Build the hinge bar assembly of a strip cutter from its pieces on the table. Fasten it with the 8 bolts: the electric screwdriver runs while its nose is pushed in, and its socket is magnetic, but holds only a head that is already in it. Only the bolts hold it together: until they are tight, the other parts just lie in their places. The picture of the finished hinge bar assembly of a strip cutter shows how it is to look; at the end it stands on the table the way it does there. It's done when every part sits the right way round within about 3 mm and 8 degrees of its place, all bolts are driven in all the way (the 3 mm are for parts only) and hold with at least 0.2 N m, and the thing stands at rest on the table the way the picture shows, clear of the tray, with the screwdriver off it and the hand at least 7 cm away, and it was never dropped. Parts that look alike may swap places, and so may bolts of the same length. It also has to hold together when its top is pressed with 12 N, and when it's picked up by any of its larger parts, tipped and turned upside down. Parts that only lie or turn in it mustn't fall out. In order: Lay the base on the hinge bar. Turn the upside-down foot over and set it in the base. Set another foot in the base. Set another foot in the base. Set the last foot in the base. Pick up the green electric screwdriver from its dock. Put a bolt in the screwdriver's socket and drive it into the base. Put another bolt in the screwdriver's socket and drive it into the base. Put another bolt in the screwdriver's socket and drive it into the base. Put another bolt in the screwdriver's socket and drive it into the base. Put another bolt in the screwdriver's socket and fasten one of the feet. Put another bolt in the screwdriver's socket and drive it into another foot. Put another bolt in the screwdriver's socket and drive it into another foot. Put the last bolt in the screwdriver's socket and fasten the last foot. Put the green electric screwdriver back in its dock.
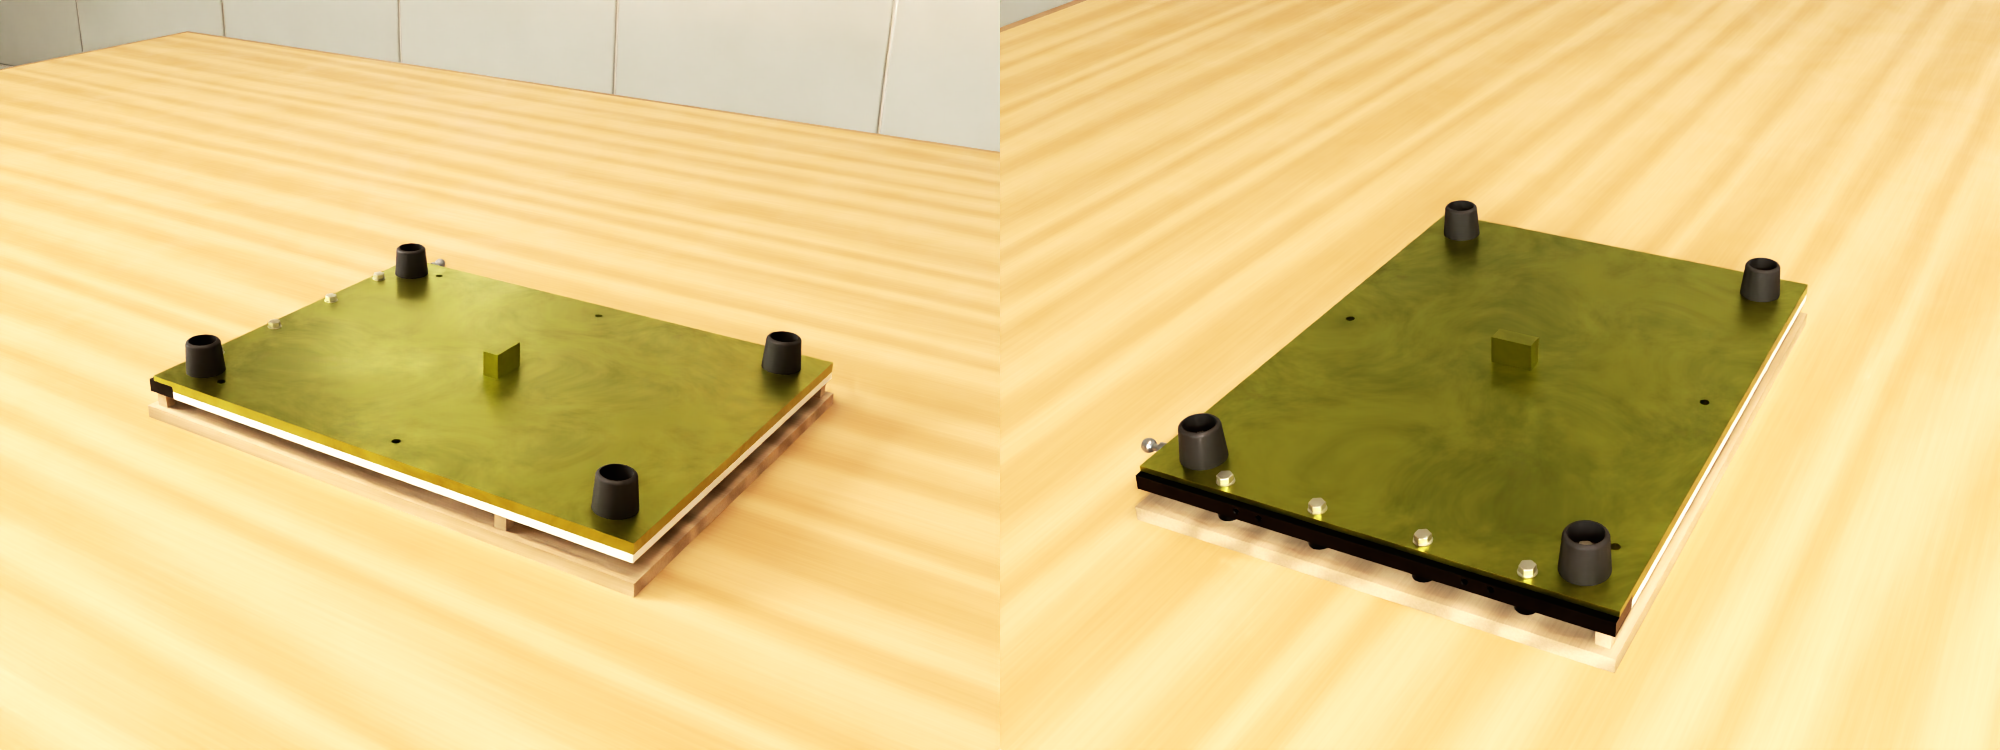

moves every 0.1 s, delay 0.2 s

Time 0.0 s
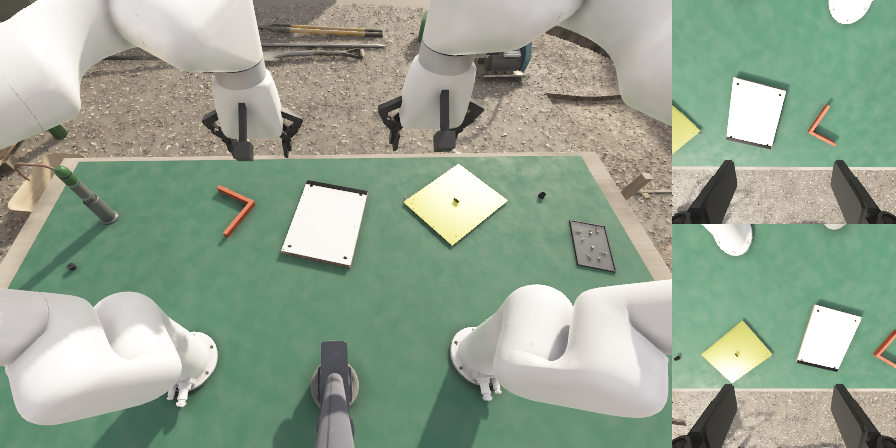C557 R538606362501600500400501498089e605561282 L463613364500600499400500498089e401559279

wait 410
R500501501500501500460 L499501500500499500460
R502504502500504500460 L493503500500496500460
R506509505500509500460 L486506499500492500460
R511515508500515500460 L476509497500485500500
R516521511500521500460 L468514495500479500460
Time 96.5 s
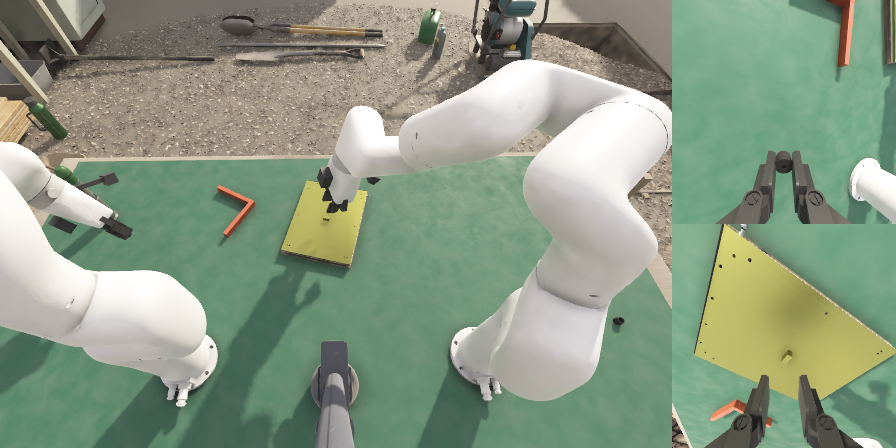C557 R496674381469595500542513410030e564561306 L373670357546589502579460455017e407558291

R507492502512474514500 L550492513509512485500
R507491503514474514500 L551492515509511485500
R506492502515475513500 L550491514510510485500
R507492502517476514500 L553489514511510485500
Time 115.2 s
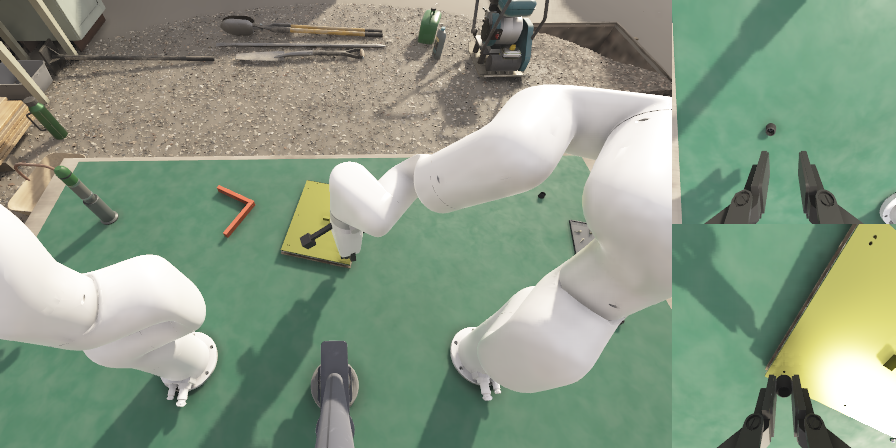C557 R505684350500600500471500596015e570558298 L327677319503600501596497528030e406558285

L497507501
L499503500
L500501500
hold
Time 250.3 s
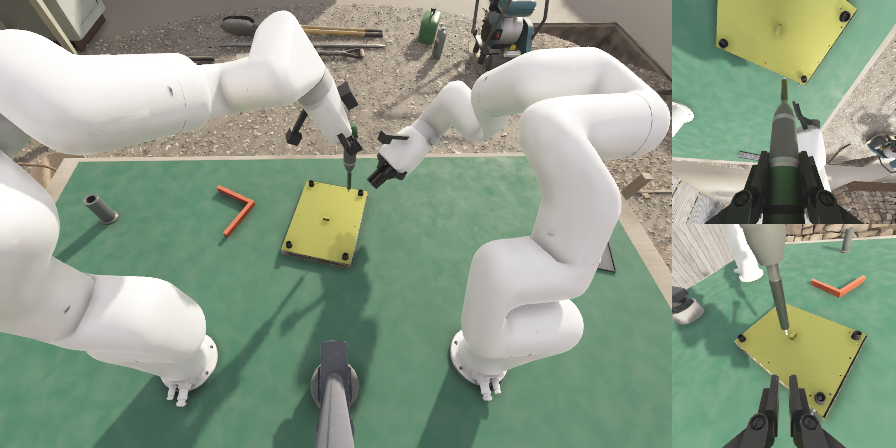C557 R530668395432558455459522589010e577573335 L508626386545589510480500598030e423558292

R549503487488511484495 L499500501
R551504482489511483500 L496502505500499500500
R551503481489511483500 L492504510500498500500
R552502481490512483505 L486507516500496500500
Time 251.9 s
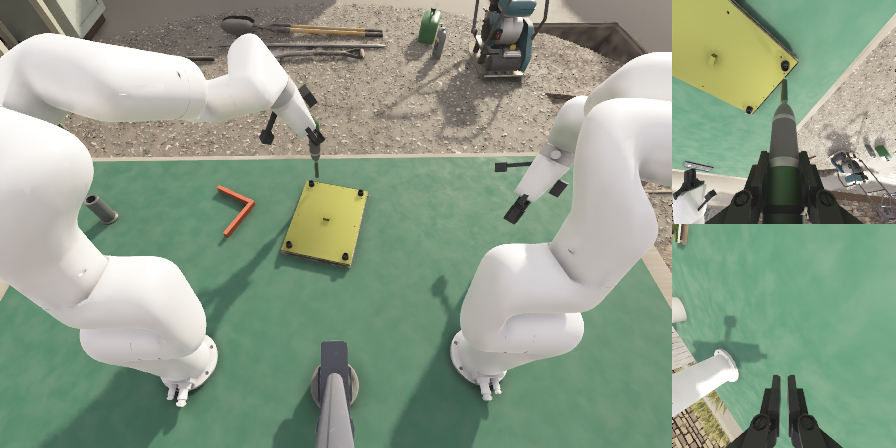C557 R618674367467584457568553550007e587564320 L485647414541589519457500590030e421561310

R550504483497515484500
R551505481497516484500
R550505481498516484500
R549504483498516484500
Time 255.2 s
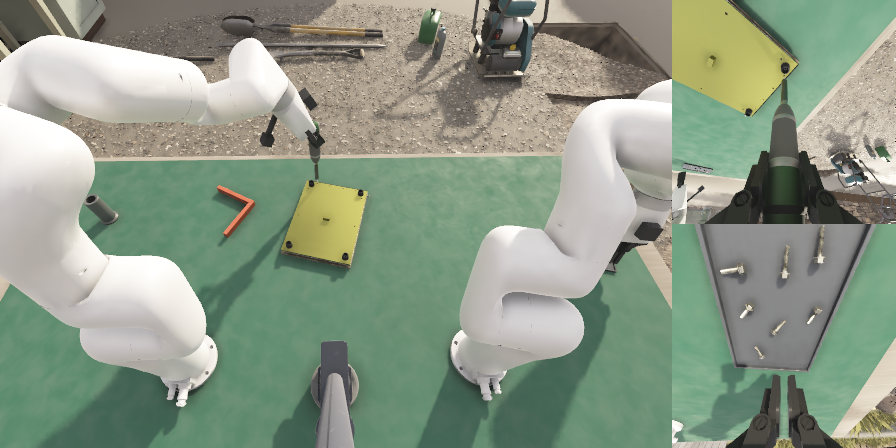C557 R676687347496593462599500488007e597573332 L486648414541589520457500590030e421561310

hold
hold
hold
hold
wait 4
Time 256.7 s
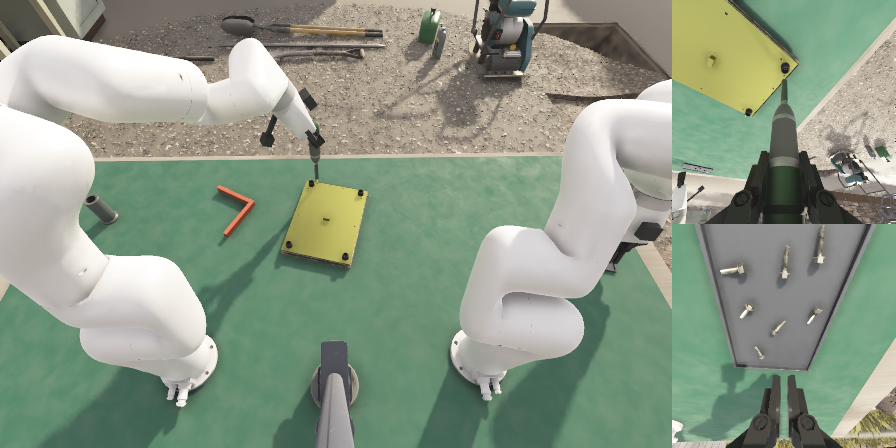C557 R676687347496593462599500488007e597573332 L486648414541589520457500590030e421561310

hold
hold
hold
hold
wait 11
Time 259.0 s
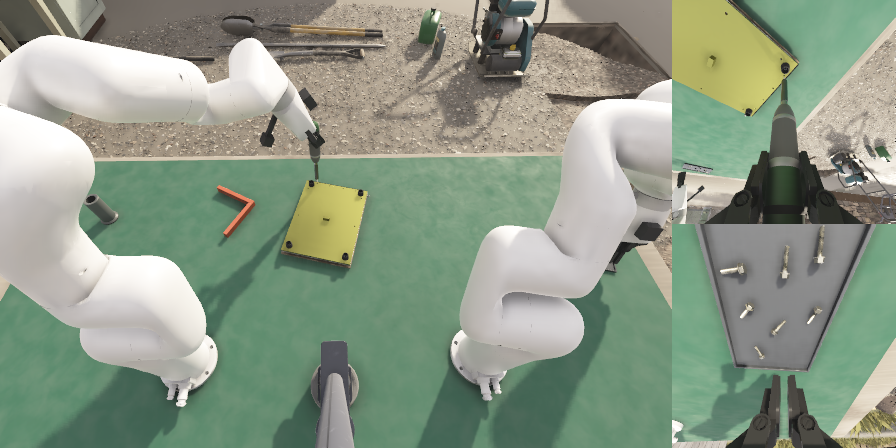C557 R676687347496593462599500488007e597573332 L486648414541589520457500590030e421561310

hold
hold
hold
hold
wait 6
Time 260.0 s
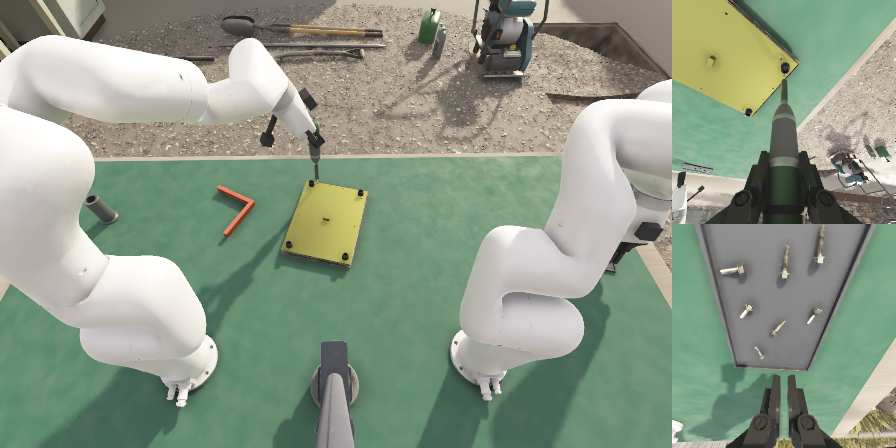C557 R676687347496593462599500488007e597573332 L486648414541589520457500590030e421561310

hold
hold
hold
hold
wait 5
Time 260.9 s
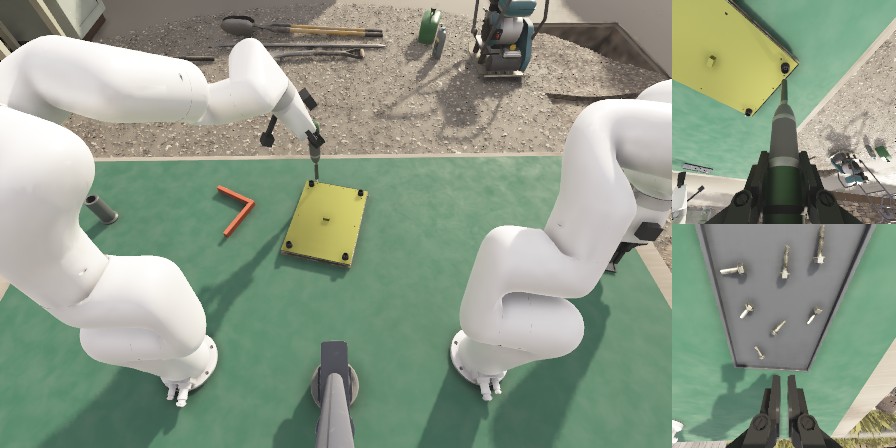C557 R676687347496593462599500488007e597573332 L486648414541589520457500590030e421561310

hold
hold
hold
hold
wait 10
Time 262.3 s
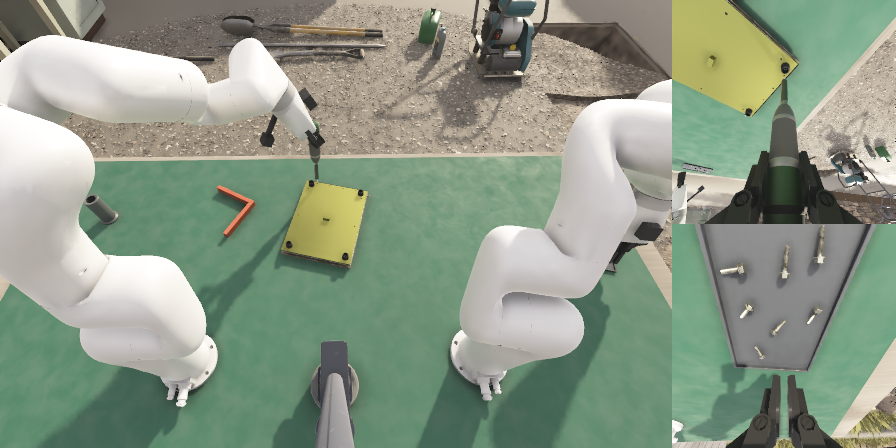C557 R676687347496593462599500488007e597573332 L486648414541589520457500590030e421561310

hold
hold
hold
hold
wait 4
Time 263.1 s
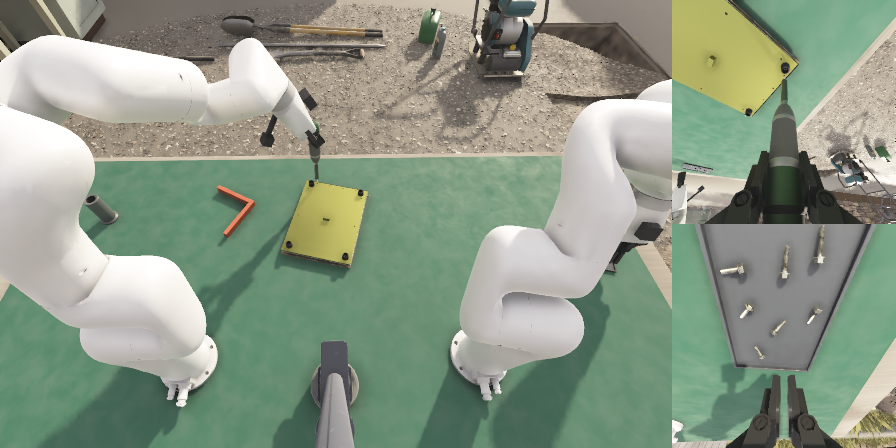C557 R676687347496593462599500488007e597573332 L486648414541589520457500590030e421561310

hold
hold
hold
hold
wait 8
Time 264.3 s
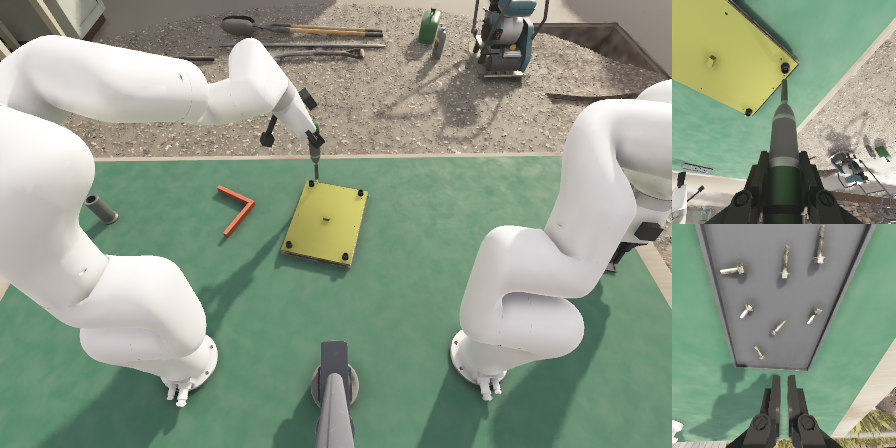C557 R676687347496593462599500488007e597573332 L486648414541589520457500590030e421561310

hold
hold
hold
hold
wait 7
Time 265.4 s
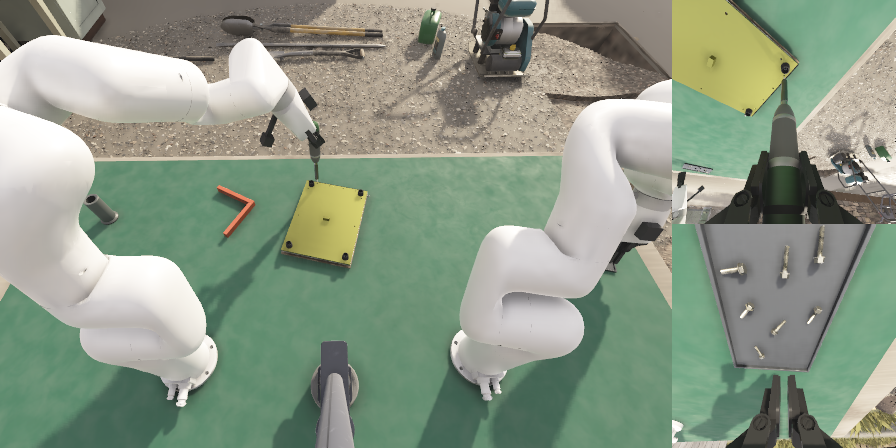C557 R676687347496593462599500488007e597573332 L486648414541589520457500590030e421561310

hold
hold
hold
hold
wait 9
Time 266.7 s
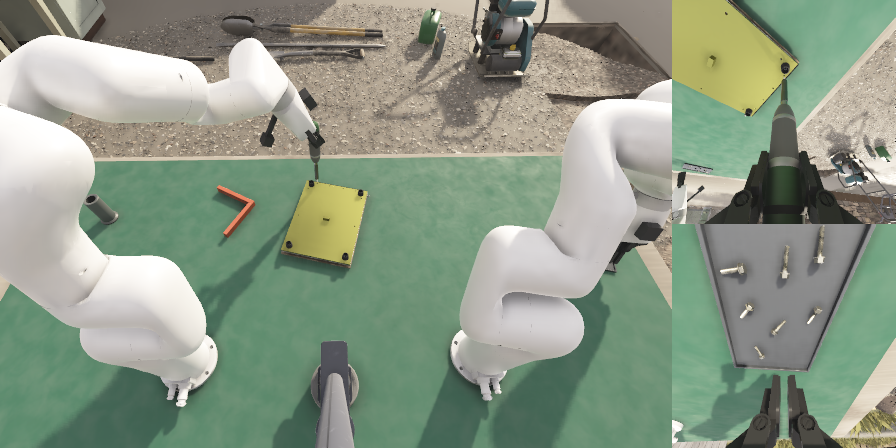C557 R676687347496593462599500488007e597573332 L486648414541589520457500590030e421561310

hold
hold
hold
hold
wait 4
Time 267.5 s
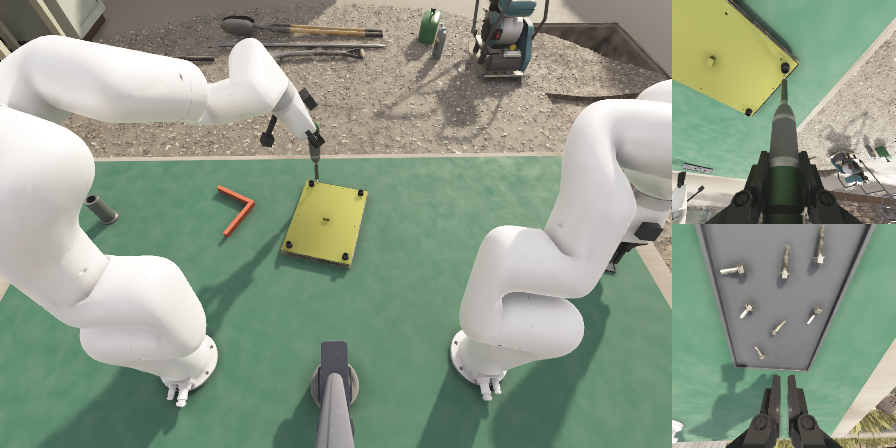C557 R676687347496593462599500488007e597573332 L486648414541589520457500590030e421561310

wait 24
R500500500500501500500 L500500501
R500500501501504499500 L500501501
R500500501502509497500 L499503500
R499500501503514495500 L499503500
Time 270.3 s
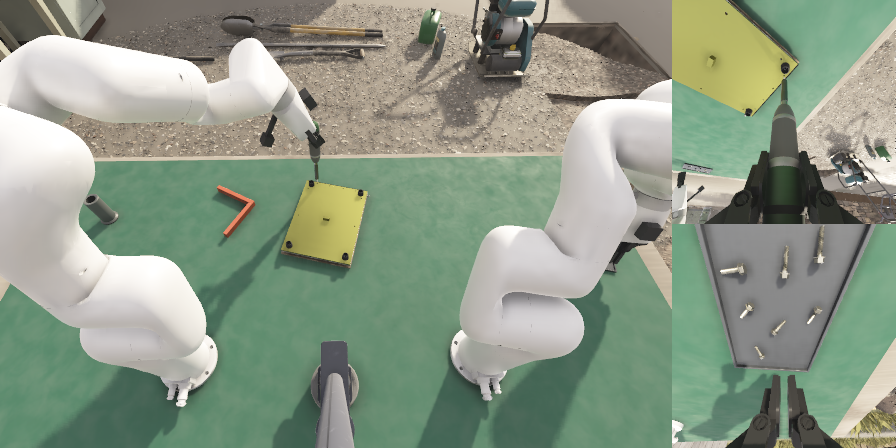C557 R676687348495593463599500487007e598573332 L486648414541589520457500590030e421561311

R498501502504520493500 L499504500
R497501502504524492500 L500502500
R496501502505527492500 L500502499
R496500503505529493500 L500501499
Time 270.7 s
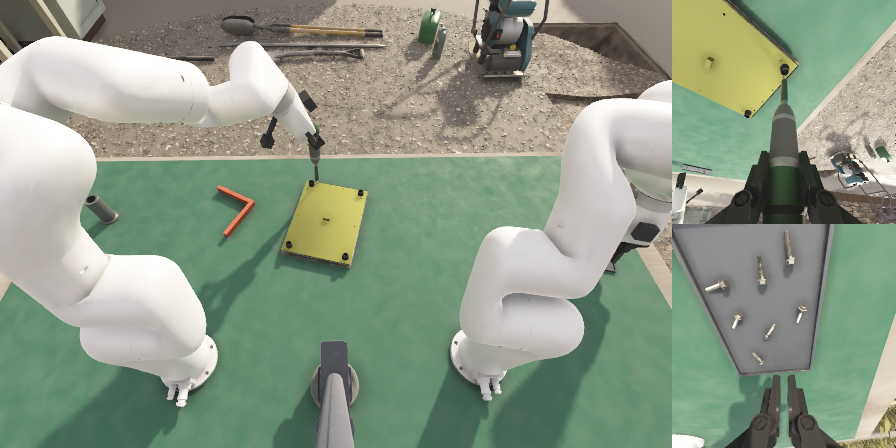C557 R676687348495595469593493463007e596572331 L485650414541589519457500590030e421562311

R498499503505529493500 L499501499
R497500504505528494500e493499500 L499502499
R498501503505529494500
R497501504505529495500
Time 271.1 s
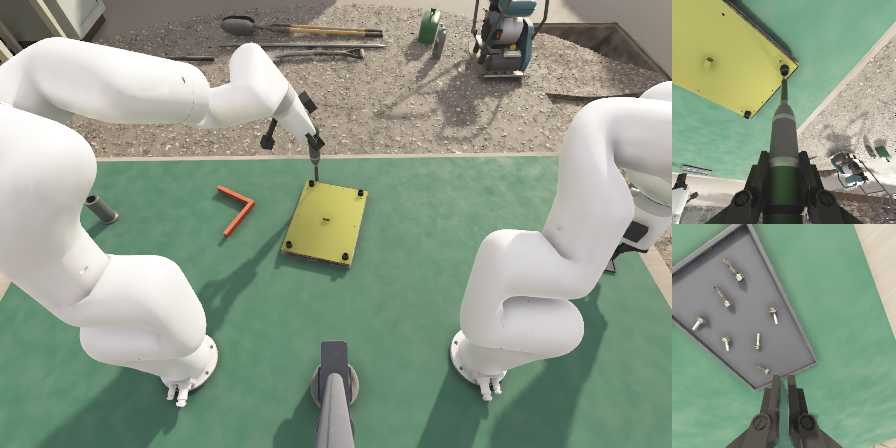C557 R674687350494597478568488427007e594571330 L485650414541589520457500590030e421562311

R497500503505529496500
R497500503504529497500 L500502500
R497501503504528497500
R497500504505529498500
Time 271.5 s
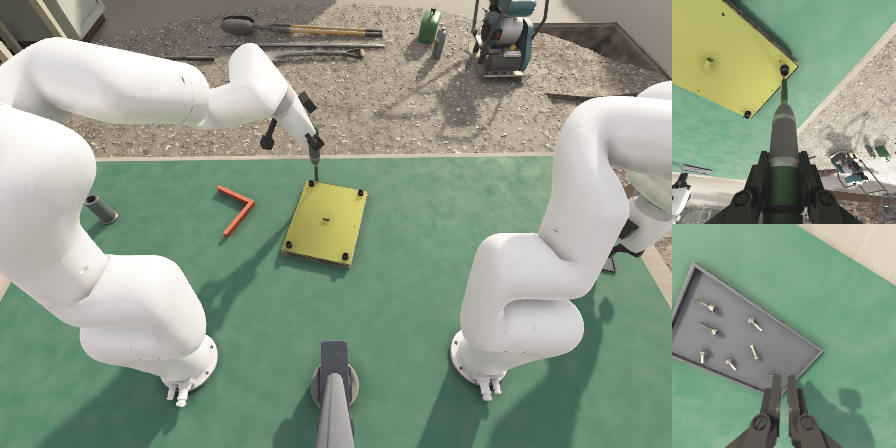C557 R673688351493599488529491405007e592570330 L485650414541589520457500590030e421562311

R497500502505530499500
R497500503504530499500
R496500504504529500500
R497499502505529501500
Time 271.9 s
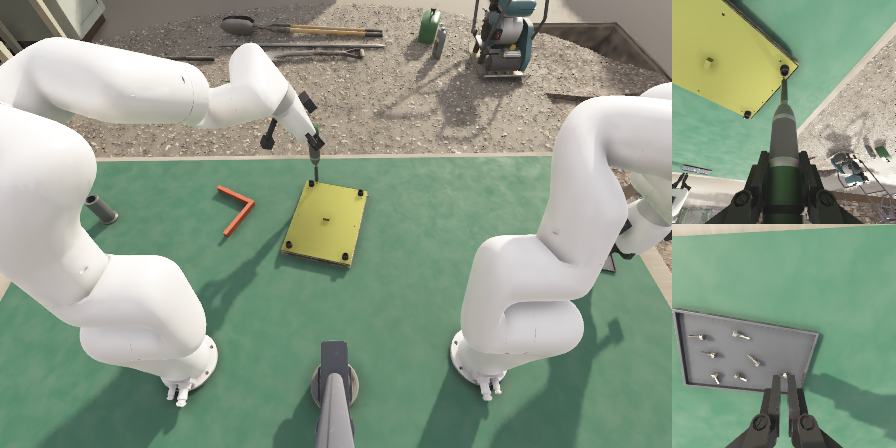C557 R672688352493600498485497401007e591569329 L485650414541589520457500590030e421562311

R497500503505529501500e496499500
R497500504504529502500
R497500503504529503500
R499499503505529504500
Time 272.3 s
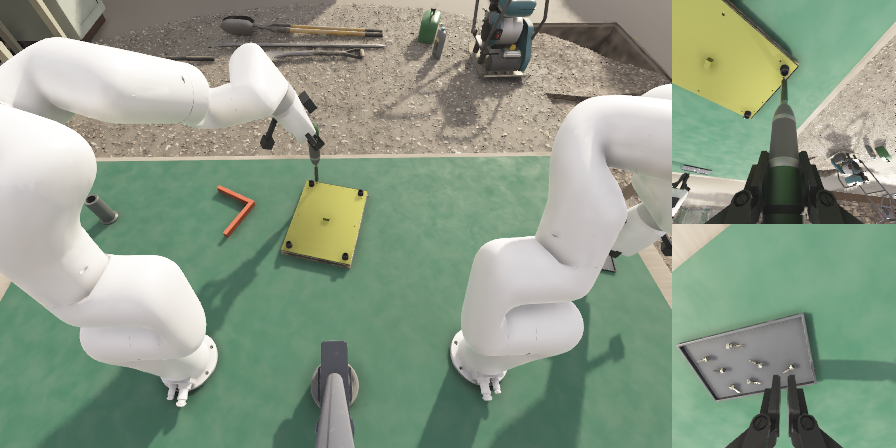C557 R670688354493599508444503417007e589569328 L485650414541589520457500590030e421562311

R498501503504528504500
R498501502503524504500
R498500501503519504500
R500499500502513503500
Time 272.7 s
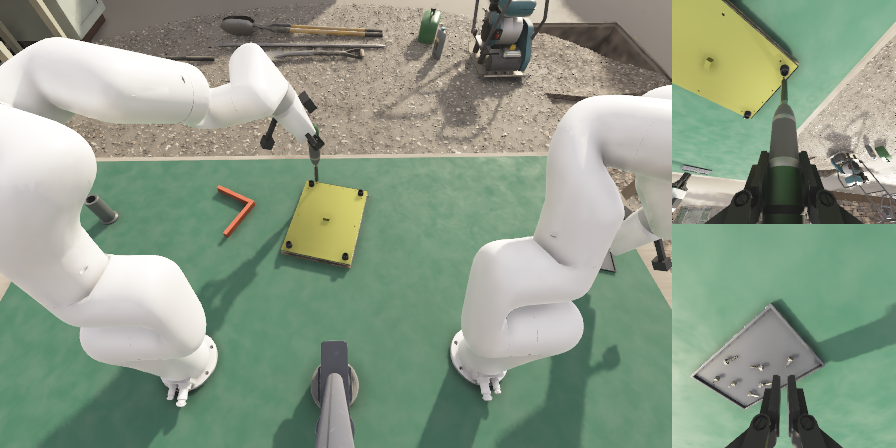C557 R669688355493598517414503449007e589568328 L485650414541589520457500590030e421562311

R499500501501508502500
hold
R500501500501501500500
R500500500
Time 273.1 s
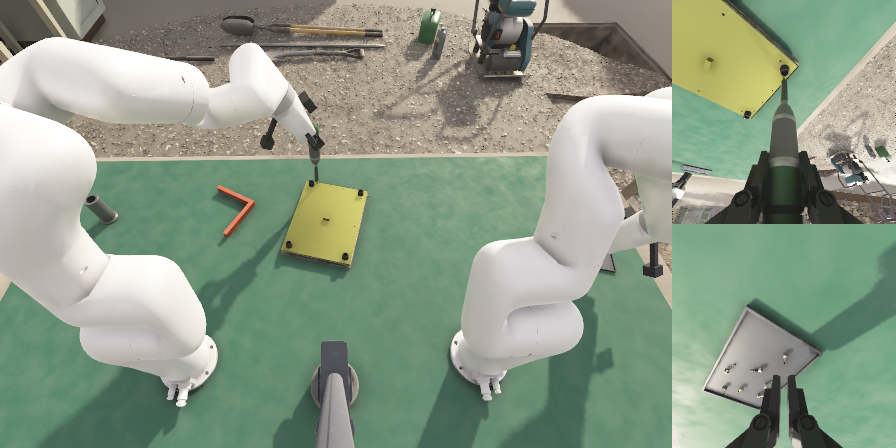C557 R669688356492597521406500465007e589568328 L485650414541589520457500590030e421562311

hold
hold
hold
hold
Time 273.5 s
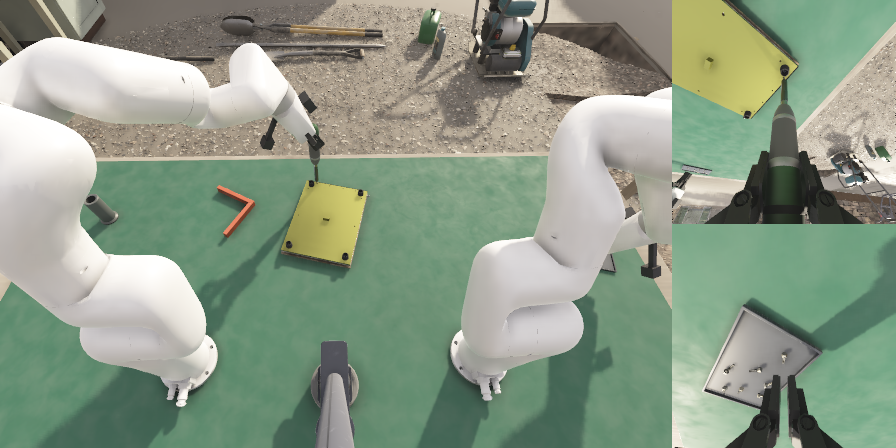C557 R669688356492597522406500465007e589568327 L485650414541589520457500590030e421562311

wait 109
R500501500
R500503500499502500500 L500502500
R501506501499503500500
R501510501500505500500 L499502499
R501511500500506500500 L499502497
R499509500500504500500 L500502497
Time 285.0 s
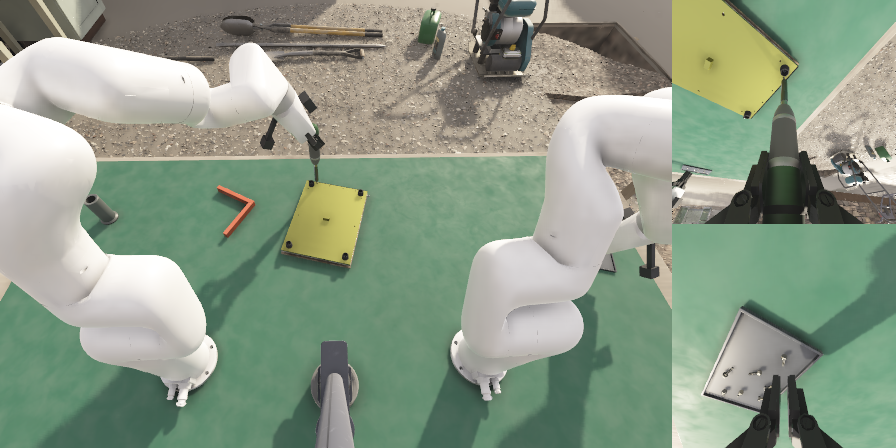C557 R669690356493597521405500468007e589569329 L485650414541589520457500590030e421562311

R499505501 L502502499
R500503499 L502501501
R499504500 L501502502
L500502500
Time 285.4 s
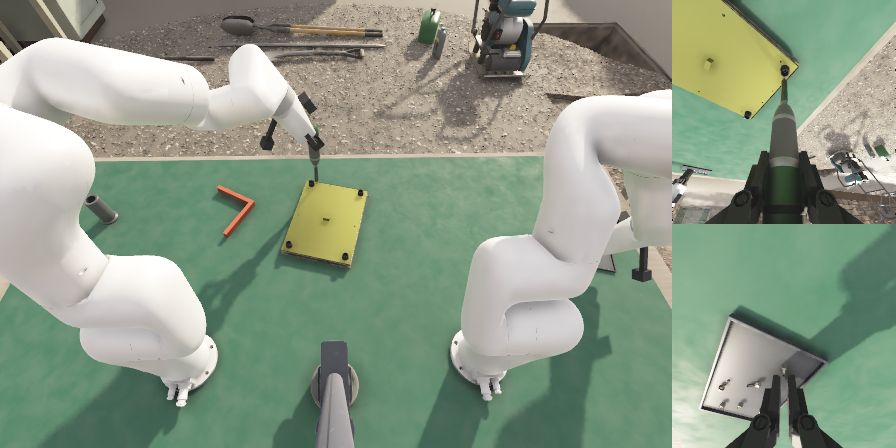C557 R669693356494597522404500473007e590571331 L485650414540589520456500590030e421562311

R499503500
hold
hold
hold
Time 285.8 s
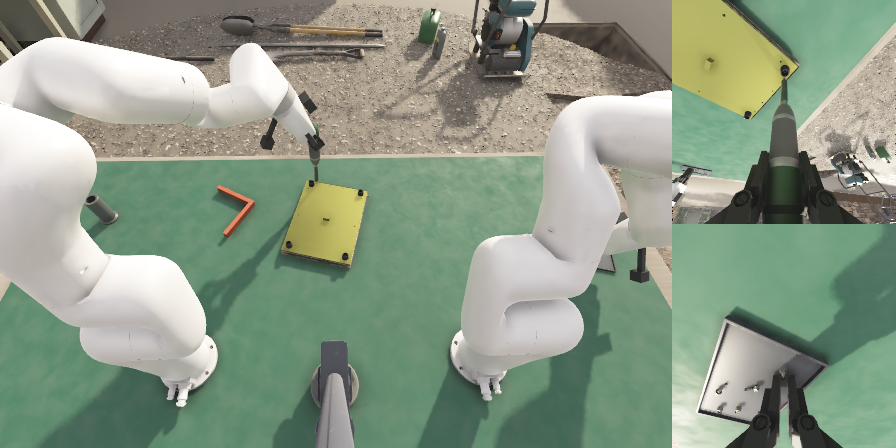C557 R669694356494597522404500473007e590571331 L485650414541589520456500590030e421562311

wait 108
R500501500 L500500500
L500499499
R500501499 L500498499
L500497500
